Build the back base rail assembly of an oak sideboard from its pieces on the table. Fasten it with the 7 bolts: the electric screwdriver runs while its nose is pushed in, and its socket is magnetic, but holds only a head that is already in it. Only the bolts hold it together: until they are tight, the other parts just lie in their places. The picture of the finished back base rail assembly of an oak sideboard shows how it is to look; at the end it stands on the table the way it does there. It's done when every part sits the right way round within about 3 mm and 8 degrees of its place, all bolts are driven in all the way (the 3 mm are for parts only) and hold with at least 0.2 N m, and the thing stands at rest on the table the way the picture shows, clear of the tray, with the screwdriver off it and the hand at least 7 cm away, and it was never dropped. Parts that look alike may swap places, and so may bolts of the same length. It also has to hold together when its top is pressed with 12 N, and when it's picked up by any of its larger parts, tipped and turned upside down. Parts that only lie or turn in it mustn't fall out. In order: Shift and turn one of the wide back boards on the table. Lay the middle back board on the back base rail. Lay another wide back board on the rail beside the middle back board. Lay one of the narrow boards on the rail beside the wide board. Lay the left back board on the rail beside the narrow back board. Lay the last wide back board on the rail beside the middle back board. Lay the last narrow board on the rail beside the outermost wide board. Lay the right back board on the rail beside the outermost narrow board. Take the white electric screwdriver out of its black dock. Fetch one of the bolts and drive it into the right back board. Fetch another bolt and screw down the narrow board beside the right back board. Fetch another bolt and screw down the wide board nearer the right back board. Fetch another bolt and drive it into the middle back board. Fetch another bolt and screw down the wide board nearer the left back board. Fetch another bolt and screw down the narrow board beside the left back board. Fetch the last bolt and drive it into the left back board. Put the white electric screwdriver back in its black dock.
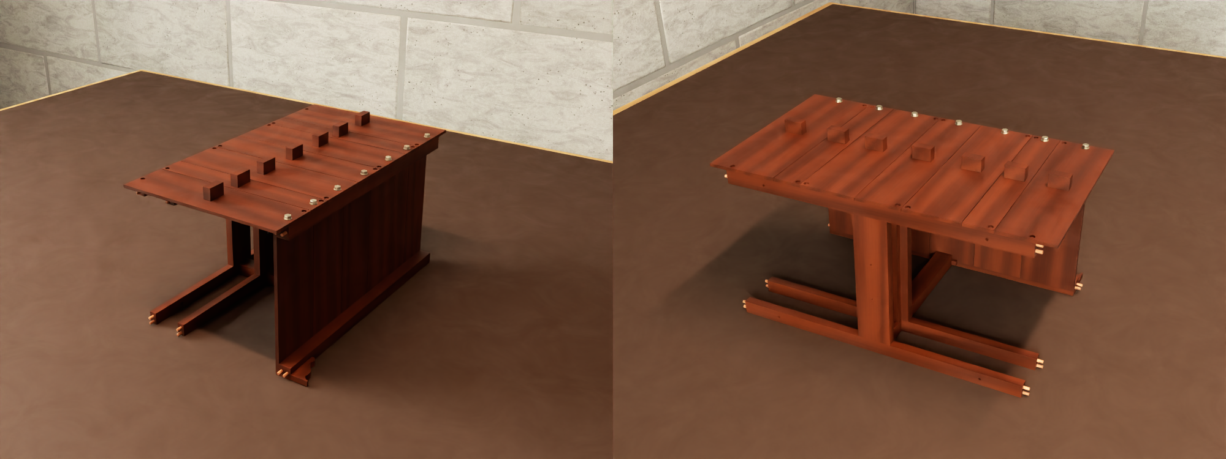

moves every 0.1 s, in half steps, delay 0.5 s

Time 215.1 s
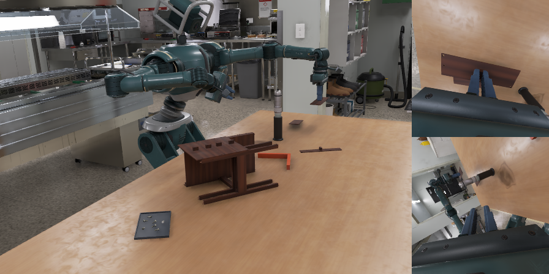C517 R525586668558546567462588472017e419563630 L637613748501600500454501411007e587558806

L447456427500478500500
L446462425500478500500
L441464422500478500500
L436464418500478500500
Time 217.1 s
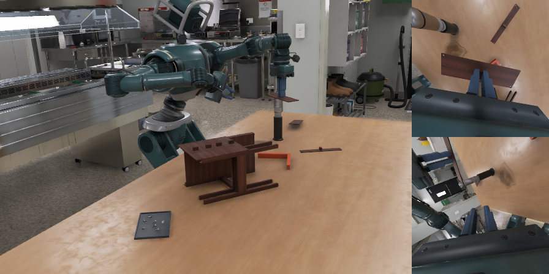C517 R525586668558546567462588472017e419562630 L577592669501600501539501408007e560545742

hold
hold
hold
B500498500
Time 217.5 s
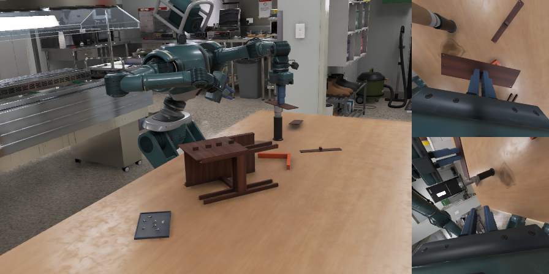C517 R525586668558546567462588472017e419562630 L576598668501600501540500408007e561548742

B500494500
B500490500
B500487500
B500483500
B500480500
B501477500
B501474500
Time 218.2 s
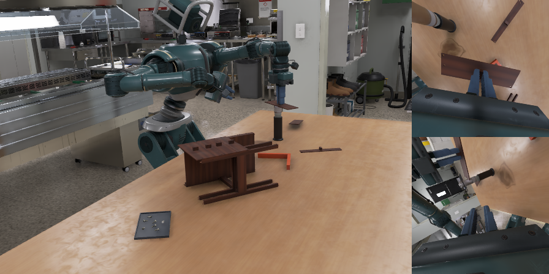C517 R525586667558546567462588472017e418562629 L576598667501600501540500408007e560548741

B500471500
B500468499
B501467499
B501465500
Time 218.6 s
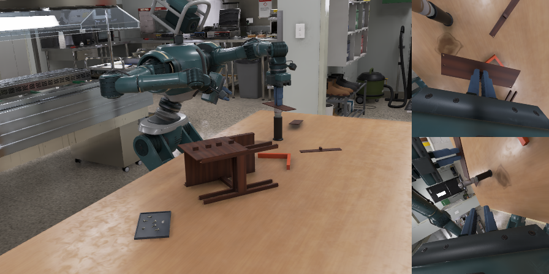C517 R522586662558546567462588472017e414562623 L573598662501600501540500408007e556548735

B500464500
B500462500
B501461500
B501461500
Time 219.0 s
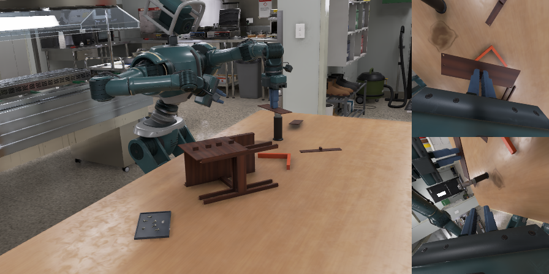C517 R515586650558546567462588472017e408562613 L566598651501600501540500408007e550548724

B500462499
B500462499
B501462500
B501464500
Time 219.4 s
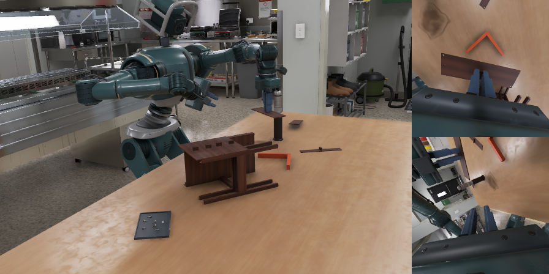C517 R506586637558546567462588472017e400562599 L557598637501600501540500408007e542548711

B500465500
B500467500
B500469500
B501472499
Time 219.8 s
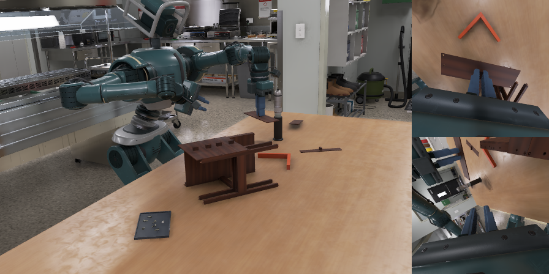C517 R499586624558546567462588472017e391562585 L550598624501600501540500408007e533548696

B501474499
B500477500
B500481500
B500484500
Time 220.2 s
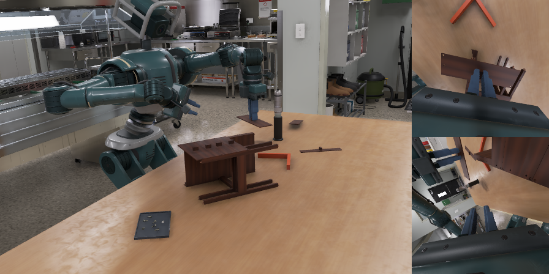C517 R489586609559546567462588472017e383562572 L541598609501600501540500408007e525548683

B500487500
B500491500
B500495500
hold
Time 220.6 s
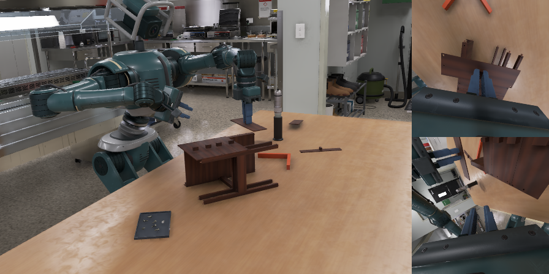C517 R484586599559546567462588472017e377562562 L535598599501600501540501408007e519548673

hold
hold
hold
hold
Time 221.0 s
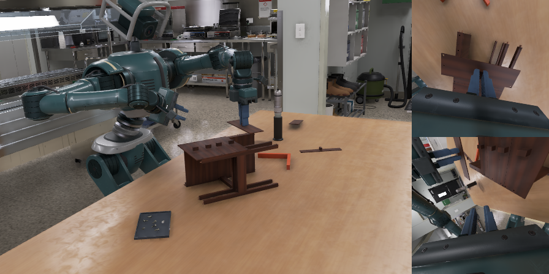C517 R480586594559546567462588472017e374562557 L531598594501600501540500408007e516548669

hold
hold
hold
hold
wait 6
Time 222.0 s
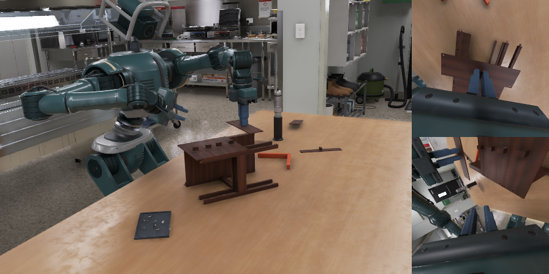C517 R480586594559546566462588472017e373562557 L531598594501600501540500408007e516548668

L499502498
L498508494
L499518488
L496526483
L496530483
L497524488
L499516496
hold
L500502500
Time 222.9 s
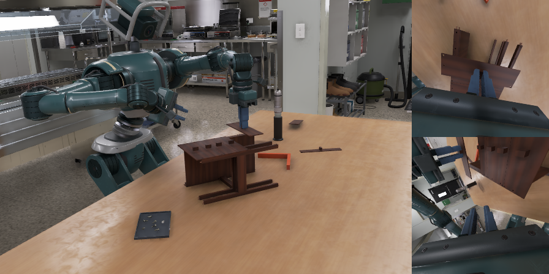C517 R480586594559546566462588472017e373562557 L531600593501600501540501408007e514550667

hold
hold
hold
hold
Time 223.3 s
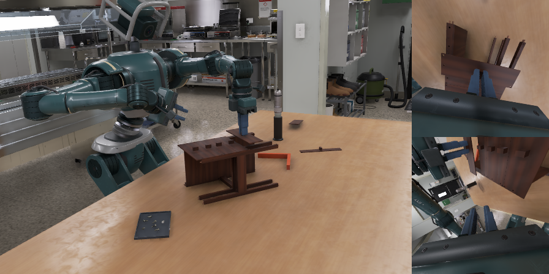C517 R480586594559546566462588472017e373562557 L531605590501600501540500408007e512553664

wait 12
L500504500
L499510503
L499518503498498501500
L500522500
L499520498
L500514500
hold
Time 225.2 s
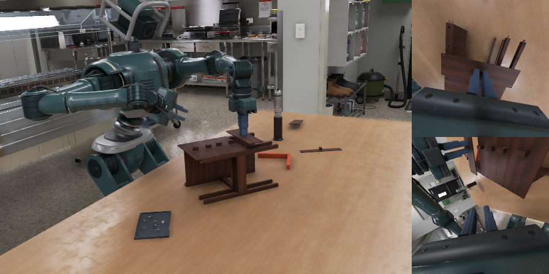C517 R480586594559546566462588472017e373562557 L531605590501600501540500408007e512553664

L501502502
L500502500
L500502500
hold
